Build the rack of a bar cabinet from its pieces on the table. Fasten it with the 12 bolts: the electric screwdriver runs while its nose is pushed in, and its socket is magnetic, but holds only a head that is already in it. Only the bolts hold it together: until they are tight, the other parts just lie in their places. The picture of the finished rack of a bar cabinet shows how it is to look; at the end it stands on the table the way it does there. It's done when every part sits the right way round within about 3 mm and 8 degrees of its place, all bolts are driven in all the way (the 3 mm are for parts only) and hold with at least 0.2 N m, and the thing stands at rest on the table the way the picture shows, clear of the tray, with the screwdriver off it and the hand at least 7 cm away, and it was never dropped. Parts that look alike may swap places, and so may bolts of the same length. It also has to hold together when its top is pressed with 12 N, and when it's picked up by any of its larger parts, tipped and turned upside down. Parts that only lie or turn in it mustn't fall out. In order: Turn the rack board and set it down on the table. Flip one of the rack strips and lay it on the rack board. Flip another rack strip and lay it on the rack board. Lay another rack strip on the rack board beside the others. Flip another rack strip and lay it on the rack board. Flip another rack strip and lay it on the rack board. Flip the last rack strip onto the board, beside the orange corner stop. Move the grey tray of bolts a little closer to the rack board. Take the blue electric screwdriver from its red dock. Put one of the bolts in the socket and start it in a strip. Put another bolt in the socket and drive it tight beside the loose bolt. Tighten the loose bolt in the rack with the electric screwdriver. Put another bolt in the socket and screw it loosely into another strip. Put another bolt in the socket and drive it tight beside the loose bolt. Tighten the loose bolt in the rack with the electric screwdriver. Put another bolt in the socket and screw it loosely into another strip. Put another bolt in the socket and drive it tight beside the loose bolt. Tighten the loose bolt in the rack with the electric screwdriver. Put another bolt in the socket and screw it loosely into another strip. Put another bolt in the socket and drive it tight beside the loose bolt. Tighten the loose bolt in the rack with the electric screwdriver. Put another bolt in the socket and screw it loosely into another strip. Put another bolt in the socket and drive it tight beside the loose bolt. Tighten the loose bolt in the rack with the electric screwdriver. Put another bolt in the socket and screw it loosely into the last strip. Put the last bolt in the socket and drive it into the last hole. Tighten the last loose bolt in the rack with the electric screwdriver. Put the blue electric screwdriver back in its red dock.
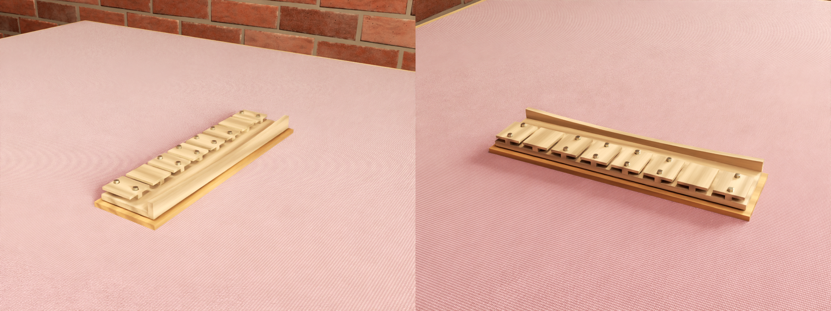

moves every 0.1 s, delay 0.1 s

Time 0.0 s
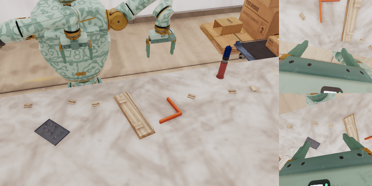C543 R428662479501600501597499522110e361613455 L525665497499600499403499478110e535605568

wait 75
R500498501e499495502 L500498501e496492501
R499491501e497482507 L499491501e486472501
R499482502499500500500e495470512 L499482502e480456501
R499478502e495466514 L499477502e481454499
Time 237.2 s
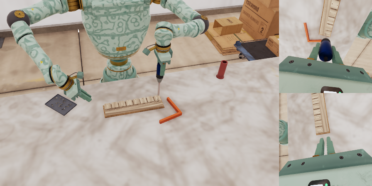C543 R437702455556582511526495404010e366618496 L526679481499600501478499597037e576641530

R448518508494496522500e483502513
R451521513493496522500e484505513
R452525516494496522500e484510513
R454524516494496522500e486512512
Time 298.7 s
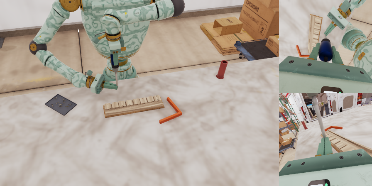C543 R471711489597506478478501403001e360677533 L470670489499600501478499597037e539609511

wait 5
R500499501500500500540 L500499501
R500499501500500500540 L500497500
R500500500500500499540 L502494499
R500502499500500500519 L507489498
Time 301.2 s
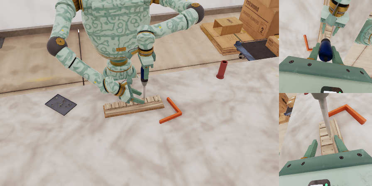C543 R504723480579559517521500402056e405645486 L507681476499600501478499597037e564621519

hold
hold
L500499501
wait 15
R500499501500500501494
R502501501
R505504501500499500500 L500500501
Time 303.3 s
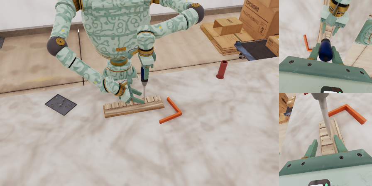C543 R504723480579559517521500402050e406645486 L507681476499600501478499597037e564621519

R506507501 L500501502
R504508502 L499501502
R501505501
R500501500500500500503
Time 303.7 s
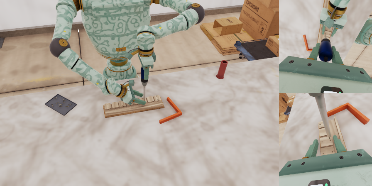C543 R506726480579559518522500402050e408648487 L507682476499600501478499597037e565622519

hold
R500500501500500500496
R500500501500500500460
R499499501500500500460
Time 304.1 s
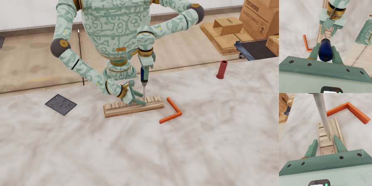C543 R506727480579559518522500402049e408648487 L506682476499600501478499597037e564622519

R499499501500500500490
R500499500500500500490
R500500500500500500490
hold
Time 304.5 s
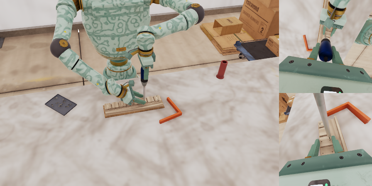C543 R506727480579559518522500402040e408648487 L506682476499600501478499597037e564622519

hold
R500499501
hold
hold
hold
hold
hold
hold
hold
hold
hold
hold
hold
hold
hold
hold
R500499500
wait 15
L500499501
L500503501
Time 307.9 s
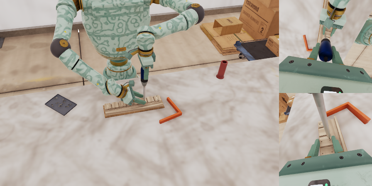C543 R506727480579559518522500402040e408648487 L506682476499600501478499597037e564622519

L499507500
L499506500
hold
hold
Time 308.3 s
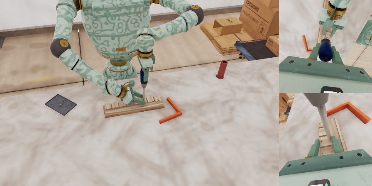C543 R506727480579559518522500402040e409648487 L506684476499600501478499597037e564623519

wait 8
L500500501
L500502501
L500504501
L500504500
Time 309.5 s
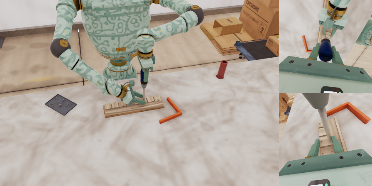C543 R506727480579559518522500402040e409648487 L506685476499600501478499597037e564624519

L500503500
L500503501
R500500500
hold
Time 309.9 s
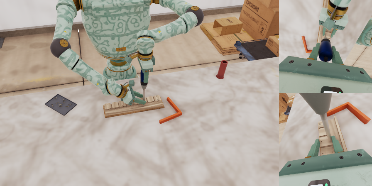C543 R506727480579559518522500402040e409648487 L506687476499600501478499597037e564625519

L500502500
hold
L500503501
hold
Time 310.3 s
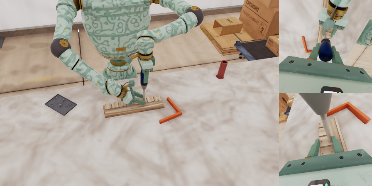C543 R506727480579559518522500402040e409648487 L506687476499600501478498597037e564625518

hold
hold
hold
L500503500
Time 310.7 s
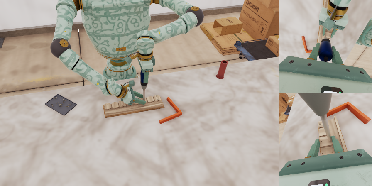C543 R506727480579559518522500402040e409648487 L506687476499600501478499597037e564625519

hold
hold
L500502501
hold
